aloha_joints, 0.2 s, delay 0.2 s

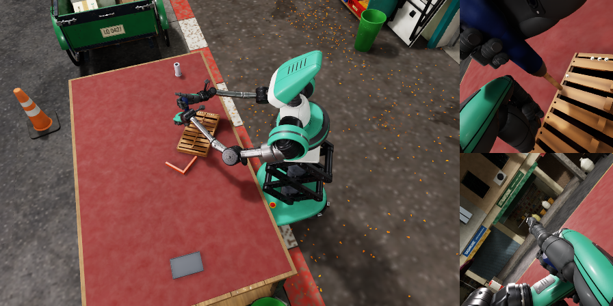R joints 47 17 -26 82 92 -25 32, 684 -8 219, 13 99 7, 99 -14 6, 0, tips 67 94 80, 21 46 82, 5 41 79, -12 37 72, -29 44 75. L joints 71 7 -43 61 43 -68 -4, 683 -5 63, 0 0 -100, -79 61 0, 0, tips 21 -44 81, 17 -48 125, 7 -43 74, -10 -40 66, -22 -39 59. Torso joints 175. Base. Camera 129 1146 1579, 13 -55 -83, -98 -21 -2
[1.241, 0.122, -0.759, 1.073, 0.756, -1.190, -0.061, 0.00, 0.021, -0.044, 0.081, 0.017, -0.048, 0.125, 0.007, -0.043, 0.074, -0.010, -0.040, 0.066, -0.022, -0.039, 0.059, 0.827, 0.303, -0.450, 1.436, 1.607, -0.442, 0.553, 0.00, 0.067, 0.094, 0.080, 0.021, 0.046, 0.082, 0.005, 0.041, 0.079, -0.012, 0.037, 0.072, -0.029, 0.044, 0.075, 0.175, 0.000, 0.000, 0.000]

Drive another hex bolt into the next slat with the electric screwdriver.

[1.243, 0.120, -0.758, 1.069, 0.757, -1.189, -0.063, 0.00, 0.021, -0.044, 0.080, 0.017, -0.049, 0.125, 0.007, -0.043, 0.074, -0.010, -0.040, 0.066, -0.022, -0.039, 0.060, 0.804, 0.259, -0.399, 1.428, 1.582, -0.476, 0.532, 0.00, 0.065, 0.096, 0.080, 0.022, 0.046, 0.078, 0.005, 0.043, 0.074, -0.012, 0.039, 0.068, -0.029, 0.044, 0.074, 0.175, 0.000, 0.000, 0.000]
